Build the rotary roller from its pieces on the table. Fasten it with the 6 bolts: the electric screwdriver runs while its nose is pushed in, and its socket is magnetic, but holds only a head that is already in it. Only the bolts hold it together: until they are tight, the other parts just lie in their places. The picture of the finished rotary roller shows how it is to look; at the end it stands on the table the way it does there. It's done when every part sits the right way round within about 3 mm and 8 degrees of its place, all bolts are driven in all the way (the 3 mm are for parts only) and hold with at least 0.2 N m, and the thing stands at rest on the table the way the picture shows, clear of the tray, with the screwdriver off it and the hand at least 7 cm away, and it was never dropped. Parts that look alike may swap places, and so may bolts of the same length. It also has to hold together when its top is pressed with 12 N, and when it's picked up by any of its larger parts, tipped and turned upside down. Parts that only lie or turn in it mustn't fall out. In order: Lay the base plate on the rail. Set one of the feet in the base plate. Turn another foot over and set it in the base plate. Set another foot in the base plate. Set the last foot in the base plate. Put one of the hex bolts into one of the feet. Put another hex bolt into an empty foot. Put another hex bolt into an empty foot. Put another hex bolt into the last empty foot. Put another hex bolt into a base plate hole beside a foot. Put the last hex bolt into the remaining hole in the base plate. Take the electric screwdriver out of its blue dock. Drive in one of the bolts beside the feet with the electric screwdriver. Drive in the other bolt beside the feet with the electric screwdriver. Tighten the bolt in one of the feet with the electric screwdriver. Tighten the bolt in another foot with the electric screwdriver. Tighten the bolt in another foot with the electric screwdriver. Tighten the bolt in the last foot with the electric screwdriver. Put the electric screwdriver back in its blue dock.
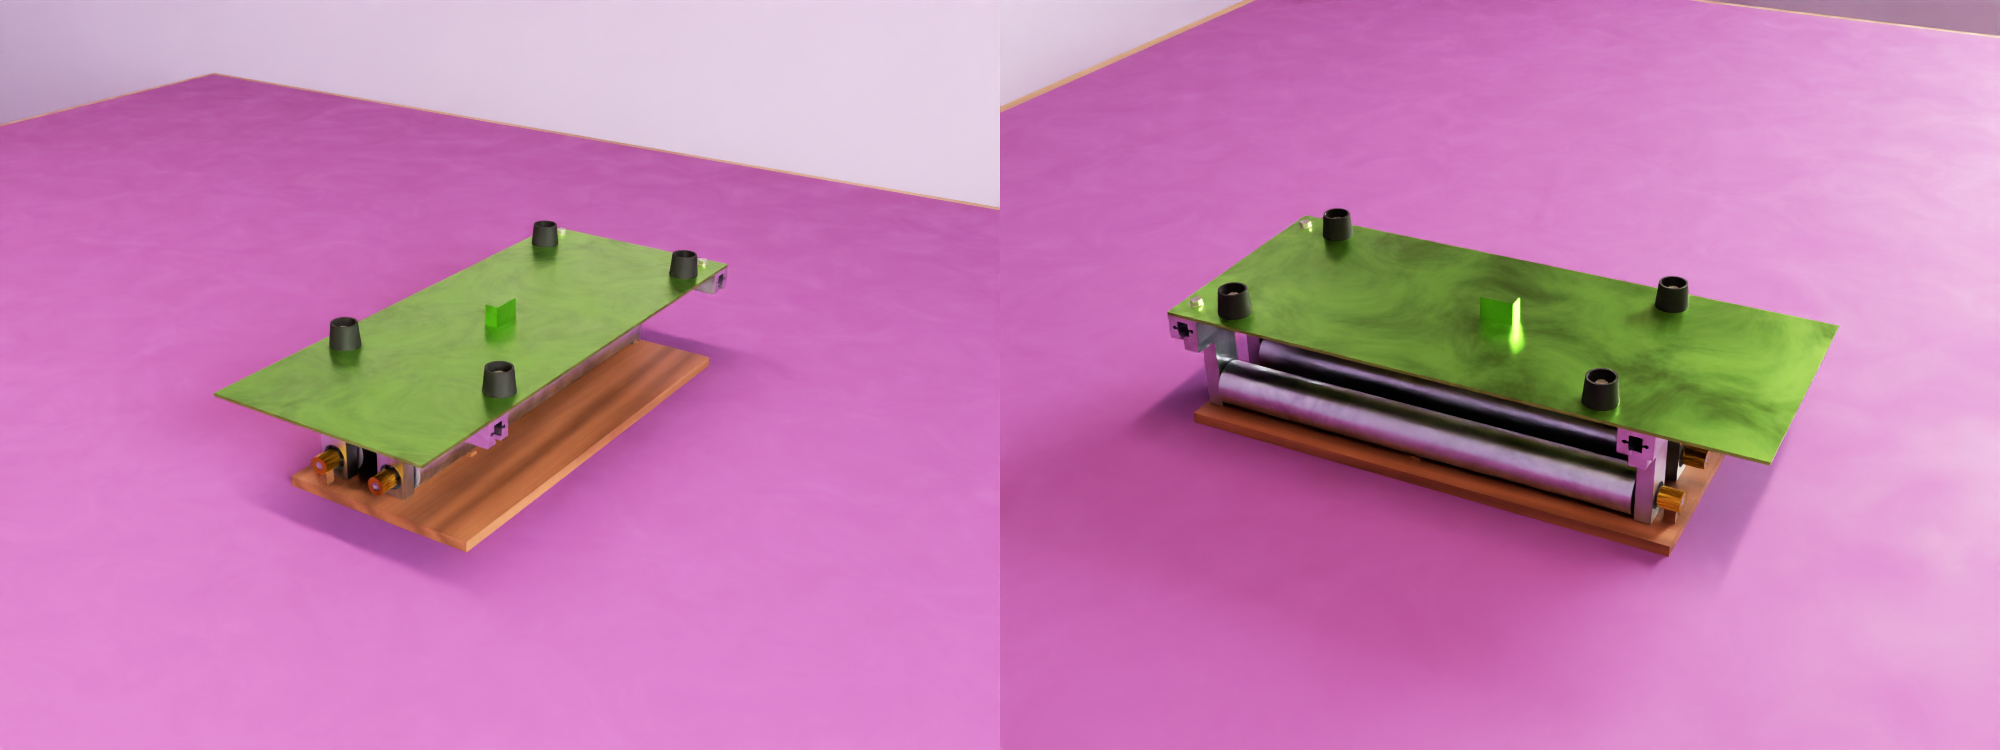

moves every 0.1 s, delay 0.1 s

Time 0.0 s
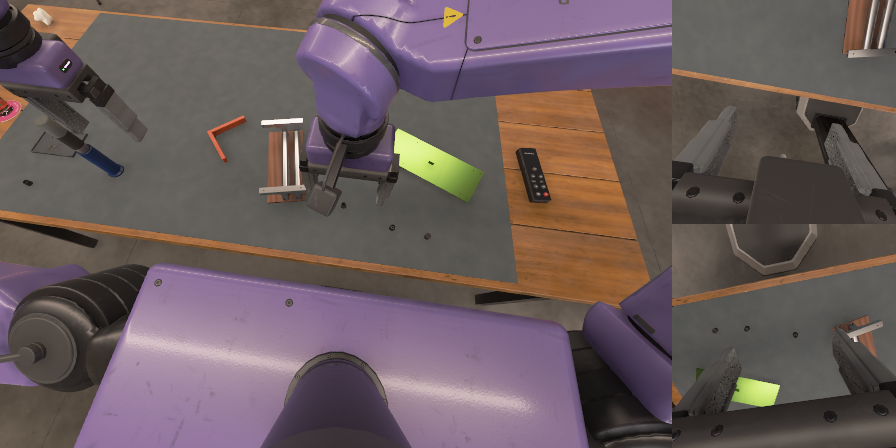C569 R503586297500600500401500517094e582515275 L405580324500600500599500485094e365567262

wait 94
B500500503
R498500500500499500500 L498500498500499500500 B500500508
R495500500500498500500 L494500494500498500500 B500500517
R491500500500497500500 L488500489500497500500 B500500526
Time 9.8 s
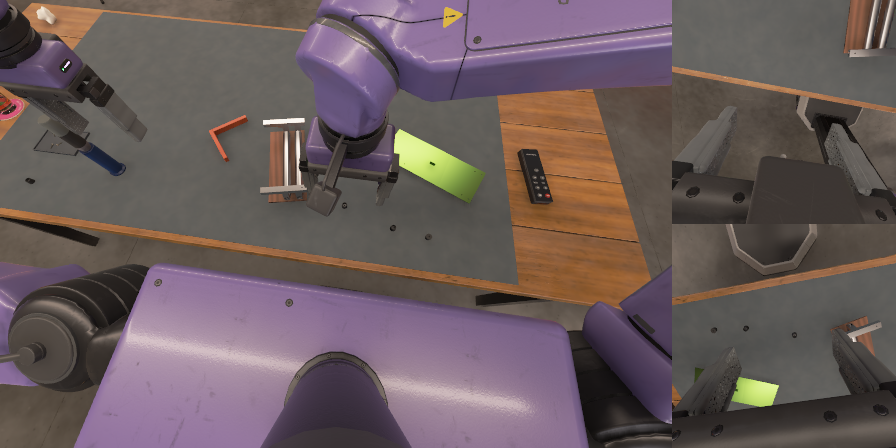C569 R503586297499600500401500516094e582515275 L405580324500600500599500485094e365567263

R488500500500496500500 L484500485500496500500 B500500535
R486500500500495500500 L482500482500495500500 B500500542
R486499500500495500500 L482500482500495500500 B500500550
R487500500500495500500 L483499482500495500500 B500500557
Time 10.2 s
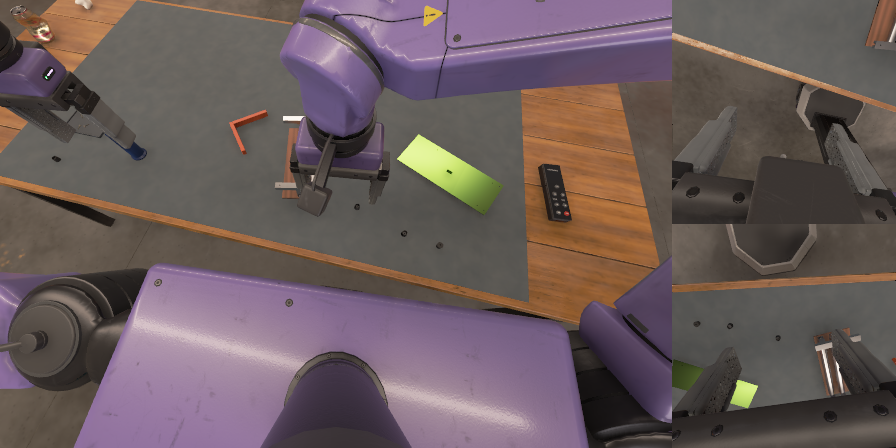C569 R499586297500600499401500512094e580515275 L401580319500600500599500490094e365567259

R488500500500495500500 L484500483500495500500 B500500563
R489500500500495500500 L486500484500495500500 B500500569
R489500499500495500500 L487500485500496500500 B500500574
R490500499500496500500 L488500485500496500500 B500500579
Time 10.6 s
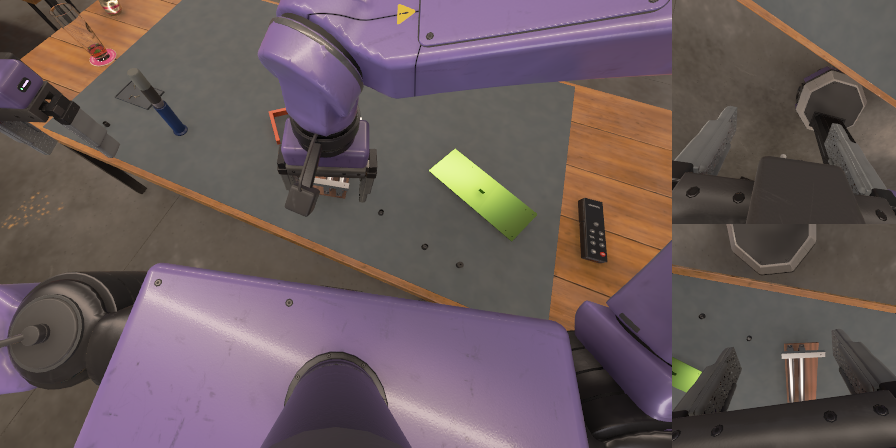C569 R496586297500600499400500507094e577515276 L396580314500600501600500495094e365568252

R491500499500497500500 L489499487500496500500 B500500583
R492499499500497500500 L490499488 B500500586
R493500499 L492500490500497500500 B500500589
R495500499501498500500 L494500491 B500500590
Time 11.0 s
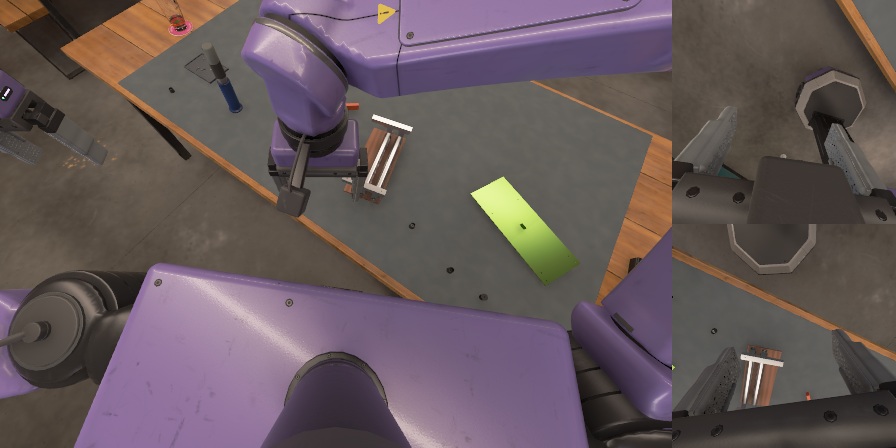C569 R493586297500600499400500503094e574515277 L392580311500600501600500499094e365568247

R496500499501498501500 L496500493 B500500591
L497500495500499501500 B500500590
B500500590
R500500500500500500500 L500499499 B500500588
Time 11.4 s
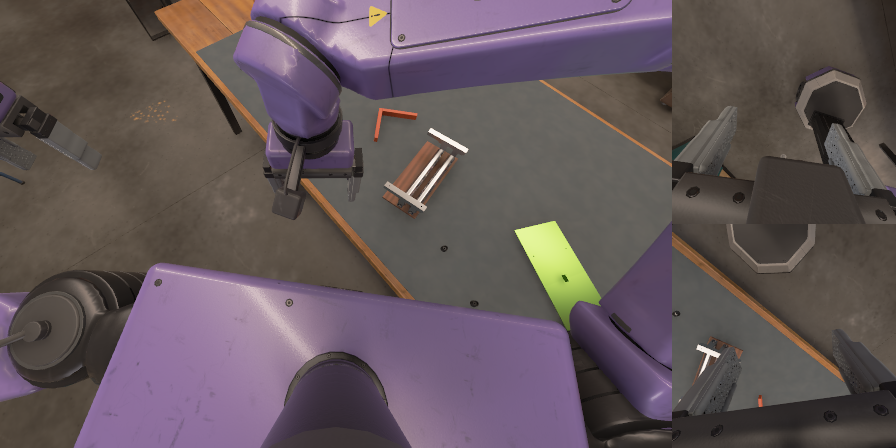C569 R491586297499600500400499501094e573515277 L391580309500600501600500500094e366568244

R501500500 L501499501500500500500 B500500586
R503500501500501500500 L503499503 B500500582
R504500500500502500500 L505500506500501500500 B500500578
R506499500 L507500508500502500500 B500500573
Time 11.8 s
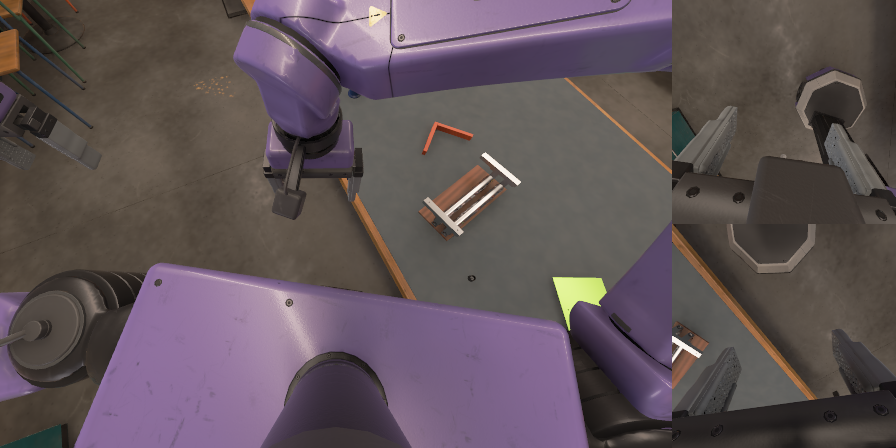C569 R492586297500600500400500501094e573515278 L391580309500600501600500500094e366567244

R507499500500503500500 L509500510500503500500 B500500567
R509500500500503500500 L510500511500503500500 B500500561
R510500500500503500500 L511500512500504500500 B500500554
R511500501500504500500 L512500513500504500500 B500500548
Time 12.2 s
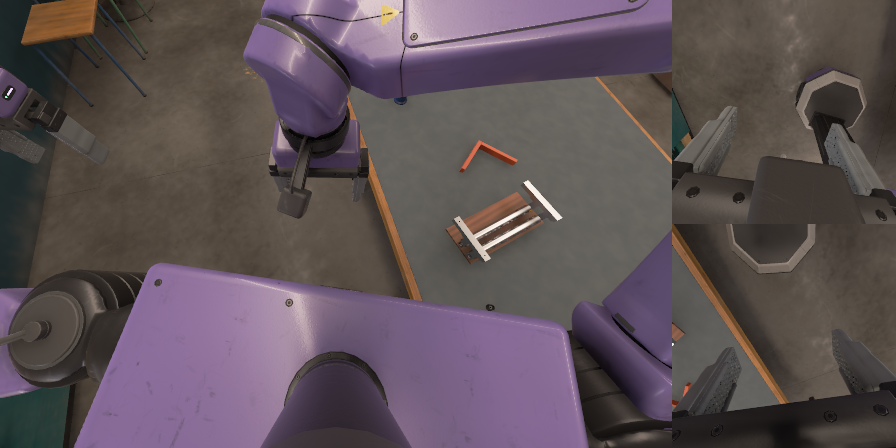C569 R494586297500600500400500504094e574515278 L393580312500600501600500498094e365567246

R511500501500504500500 L514499515500504500500 B500500540
R512500500500505500500 L515499516500504500500 B500500532
R513500500500505500500 L517499517500505500500 B500500523
R514500500500505500500 L518500518500505500500e501501527 B500500514
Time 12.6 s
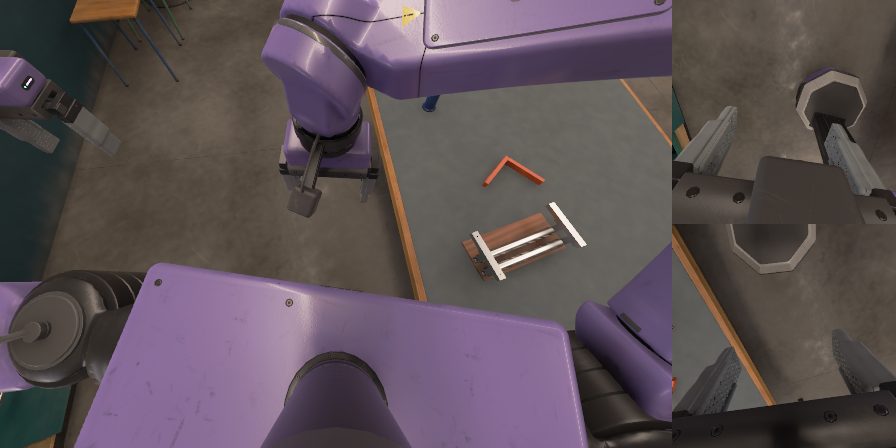C569 R497586297500600500400500509094e577515278 L397580316500600500600500493094e365567251

R514500500500505500500e511498493 L519500518500506500500 B501500506
R514500499499505500500 L518500517500505500500e502502527 B505500501
R512500499499505500500e509496495 L515500515500505500500 B514500500
R509500501 L511500512e502501516 B526500500
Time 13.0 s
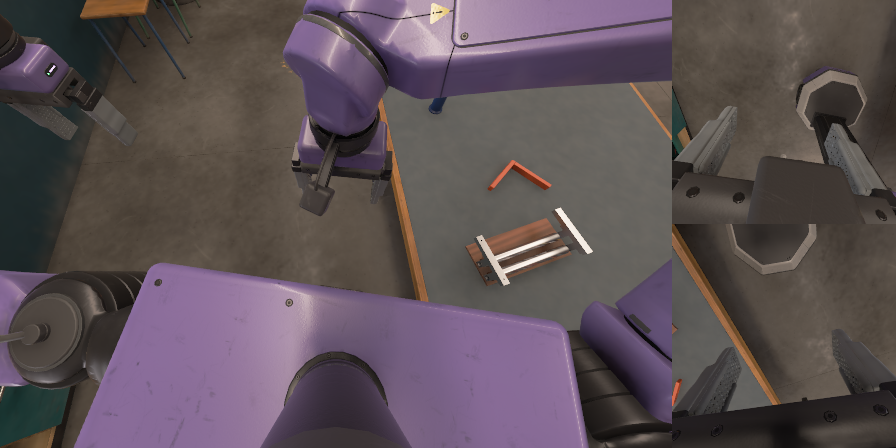C569 R501585297499600500401499514094e580514276 L403580322500600500599500487094e365566258

R506500503 L508501510 B537500500
B547500499
B555500499
L501500502 B563500500
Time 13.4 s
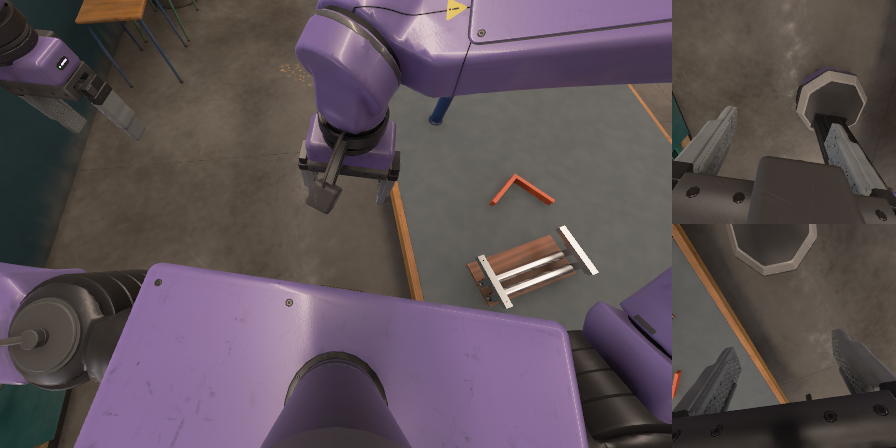C569 R503585297499600499401499516094e581514272 L405579324500600500599500485094e365566259

B568500500
B571500500
B573500500
B573500501
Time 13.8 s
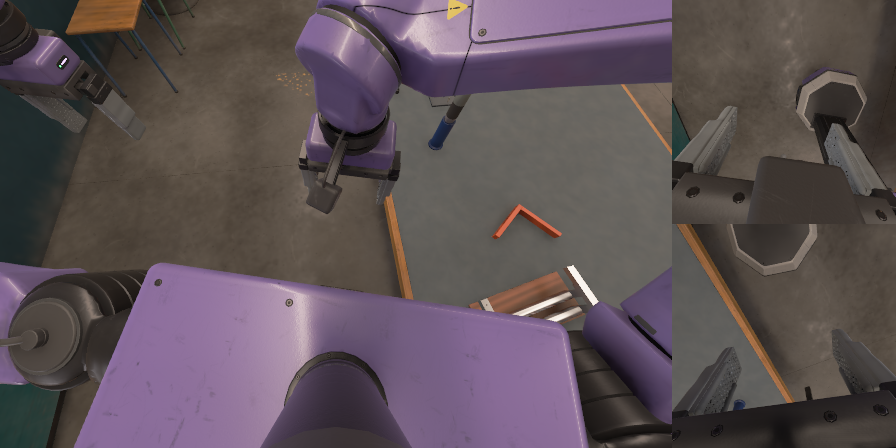C569 R503585297499600499401500516094e581514271 L405579324500600500599500485094e365565258

B572500500
B568500500
R500500499 B563500500
B555500501
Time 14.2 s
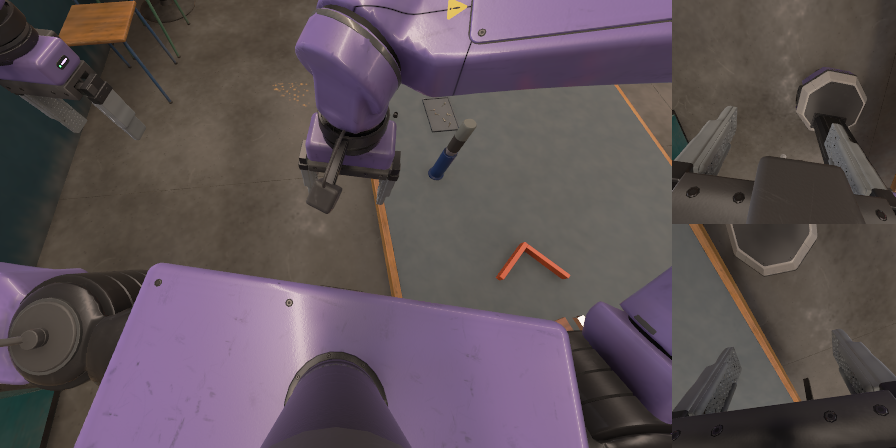C569 R503585297499600499401500516094e581514271 L405579324500600500599500485094e365565258

B547500500
B537500500
B526500500
B515500500
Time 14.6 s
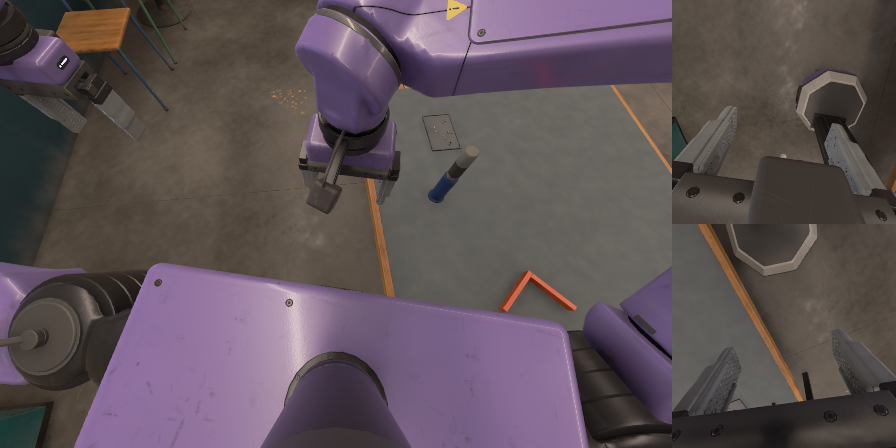C569 R503585297499600499401500516094e581514273 L405579324500600500599500485094e365565260

B506500499
R501499497501501500500 L501498498500501500500 B501500494
R504499498501502500500 L505499502500502500500 B499500486
R508500499501503500500 L510499509500503500500 B499500476
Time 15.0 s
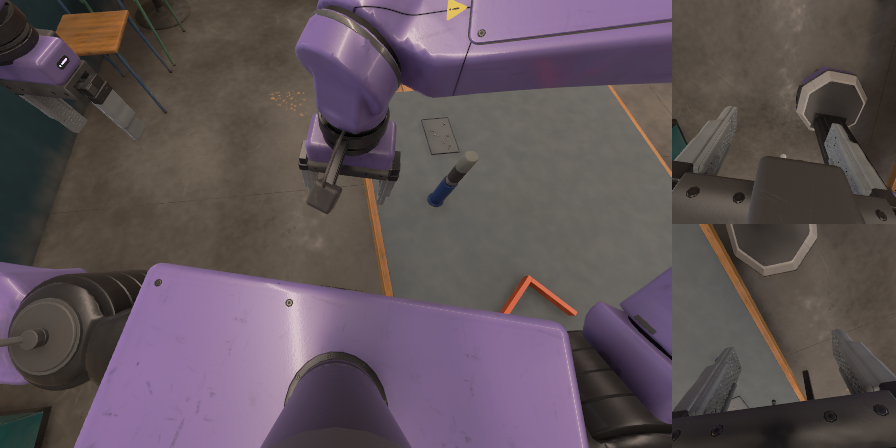C569 R503585297500600499401500517094e582514276 L405579324500600500599500485094e365565262

R512500500500504500500 L516500515500504500500 B499500467
R514500500500505500500 L520500517500505500500 B500500459
R514500498500505500500 L520500516500506500500e505490519 B500500451
R514500498500505500500 L520500514500505500500 B500500445
